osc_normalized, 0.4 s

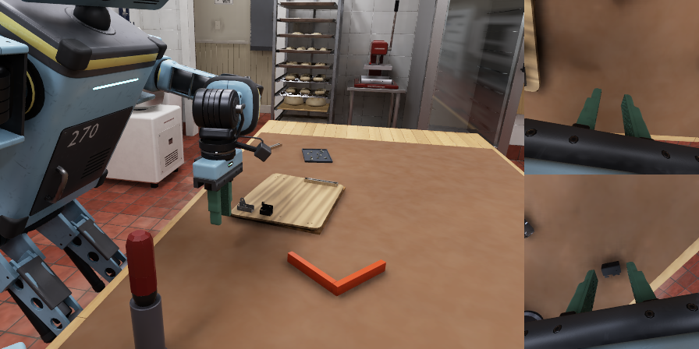R 371 -592 32, 0 0 -100, -66 -75 0, 44. L 438 -108 86, 1 1 -100, -16 -99 -1, 31. Base. Camera 664 -768 426, -20 92 -35, 98 22 2

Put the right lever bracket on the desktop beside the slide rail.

[0.005, 0.002, -0.061, 0.000, 0.000, 0.000, 0.20, 0.000, 0.000, 0.000, 0.000, 0.000, 0.000, 0.44, 0.000, 0.000, 0.000]
